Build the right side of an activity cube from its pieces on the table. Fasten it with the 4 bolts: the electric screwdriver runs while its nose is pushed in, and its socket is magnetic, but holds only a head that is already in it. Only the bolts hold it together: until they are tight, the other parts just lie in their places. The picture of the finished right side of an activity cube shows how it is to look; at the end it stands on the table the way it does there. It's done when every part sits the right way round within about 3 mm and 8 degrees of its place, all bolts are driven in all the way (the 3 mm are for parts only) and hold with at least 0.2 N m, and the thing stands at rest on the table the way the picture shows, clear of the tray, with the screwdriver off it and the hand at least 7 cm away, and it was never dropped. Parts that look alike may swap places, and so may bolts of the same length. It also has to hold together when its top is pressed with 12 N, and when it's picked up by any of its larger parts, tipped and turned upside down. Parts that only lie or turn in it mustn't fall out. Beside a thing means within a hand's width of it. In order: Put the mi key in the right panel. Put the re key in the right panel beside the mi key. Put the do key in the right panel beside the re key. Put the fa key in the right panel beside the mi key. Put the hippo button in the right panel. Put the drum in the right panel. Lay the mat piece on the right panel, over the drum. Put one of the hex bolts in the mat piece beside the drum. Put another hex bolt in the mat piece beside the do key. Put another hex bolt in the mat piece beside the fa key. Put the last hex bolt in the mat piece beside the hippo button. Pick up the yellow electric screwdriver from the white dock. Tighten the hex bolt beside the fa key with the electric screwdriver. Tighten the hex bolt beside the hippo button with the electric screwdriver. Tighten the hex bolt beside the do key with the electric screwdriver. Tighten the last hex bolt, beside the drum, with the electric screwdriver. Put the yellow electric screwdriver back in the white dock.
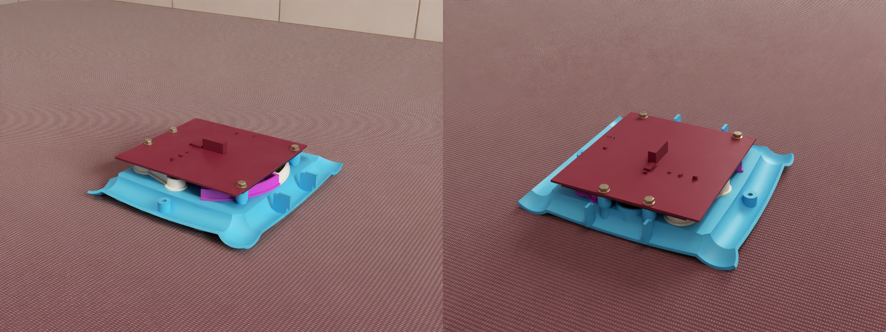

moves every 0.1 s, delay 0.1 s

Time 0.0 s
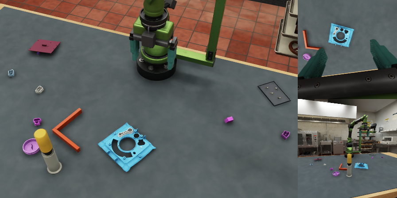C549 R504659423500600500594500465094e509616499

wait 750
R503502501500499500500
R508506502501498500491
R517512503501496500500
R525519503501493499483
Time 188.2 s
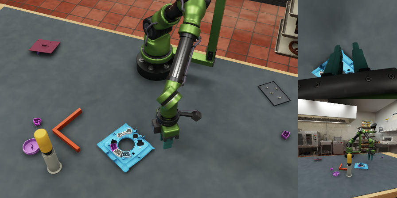C549 R518732403500600501526501404024e536634466

R550498507500493500500e497492510
R551497507500492500500e498495507
R552496506500492499500e498497504
R552496506500492499500e499499501
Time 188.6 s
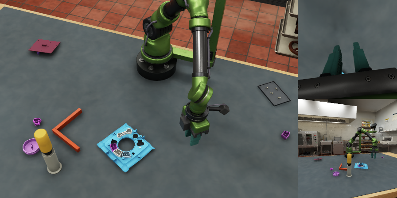C549 R539731406499600501537501407027e535631471

R553498507500492500500e501502498
R553500506500493500500e503505494
R553502506500493499505e504508491
R553503507500492499500e506510489
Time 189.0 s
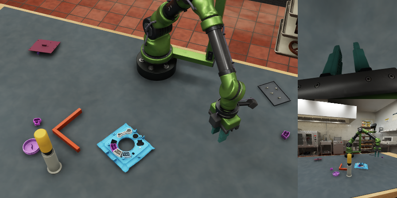C549 R562730409499600500547501412027e536631470

R553504508500492500500e510513489
R554504508500492500500e513516488
R554503508500492499500e514518488
R554502509500493499500e516520488
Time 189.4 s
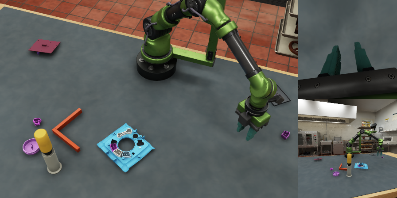C549 R585731412499600500557501418032e540637465

R553503509499493499500e517524487
R551504508499492500500e518528486
R547505507500493500500e519530488
R542505507500494499500e519530491
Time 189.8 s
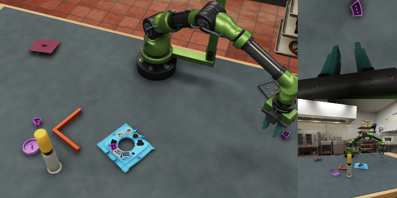C549 R608733416499600500566500425032e547647459

R532504505500495499500
R521502503500497499500e512518498
R512501502500498500500
R505501500
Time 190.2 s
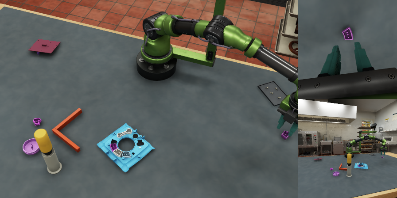C549 R620734418500600500570500429032e555658457

hold
hold
hold
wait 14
R501503500
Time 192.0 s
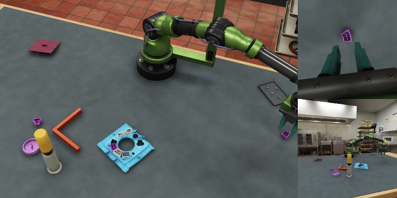C549 R620734418500600500571500429032e556660457

R501508500e498505495
R502513501
R502517501
R501518502
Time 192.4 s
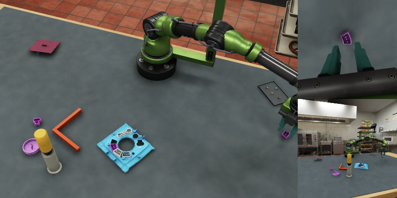C549 R621738418500600500571500429032e556662456

R500516501e498507495
R500510500
R500506500
hold
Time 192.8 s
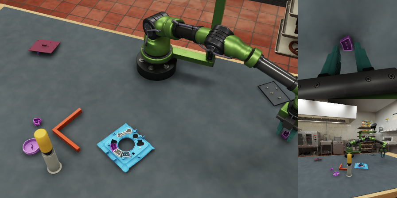C549 R621744418500600500571500429032e556665454

R500501500
R501500500500500499468
hold
hold
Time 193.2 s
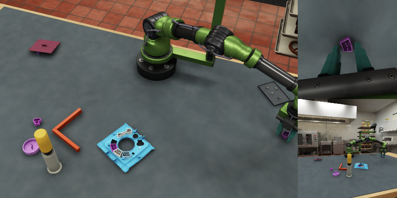C549 R621744418500600500571500429032e556665454

hold
hold
hold
hold
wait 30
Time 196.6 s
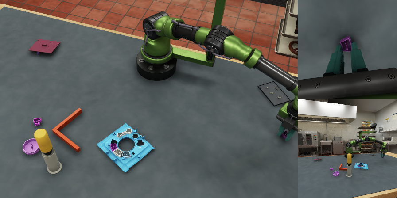C549 R621744418501600500571500429019e556665454

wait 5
R499497500
R498494500500501500500
R493489500500504500500
R485487499501508500500
R473485499501514500500
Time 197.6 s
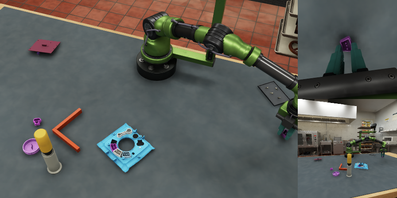C549 R620742418501600500569500428019e554662454

R463486500501519500500
R455488499501523499500
R451491499502526499500
R450492499502527500500
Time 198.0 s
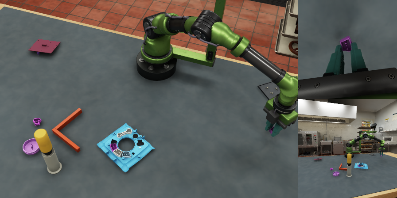C549 R605736418502600501548500412019e542650454

R450493499502527500500
R450494499502527499500e467478508
R449495498502527499500
R448496499502527500500
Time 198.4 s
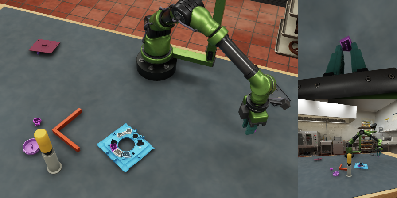C549 R584733417504600502509502400019e527638458

R448496499502527500500
R448497500502526499500
R448497501502526499500
R448497500502527499500
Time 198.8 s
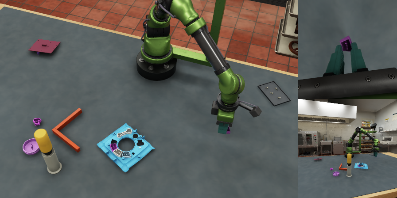C549 R562731417507600503470505405019e516630464

R449497499502527499500
R450498500502527499500
R450499500502526499500e482494512
R450499498503526499500
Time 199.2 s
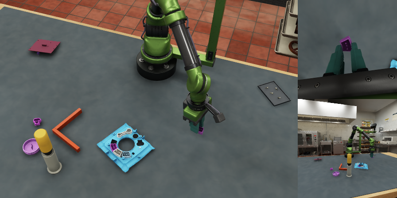C549 R540730417510600502435508425019e508625472

R449500496503527499500
R448500496502527499500
R447500497502527499500
R447501498502527499500
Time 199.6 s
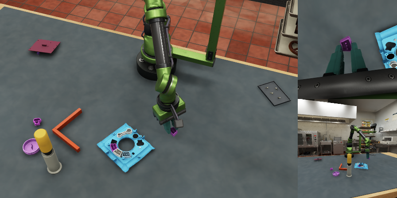C549 R518730416513599501411512457019e501624475

R448503499502526499500
R449504499502526499500
R449504499502526498500
R451505499501525498500e481506498
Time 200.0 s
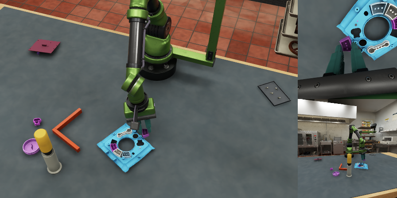C549 R495731415515599499401515495019e495625475

R455507498501523499500
R463509498501519499500
R474509499501514499500
R485508499501508500500
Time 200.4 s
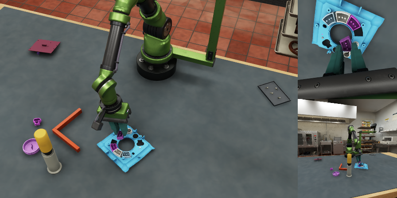C549 R476734415517598496406517528019e488628473

R493506500
R498504500500501500500
hold
R500500500
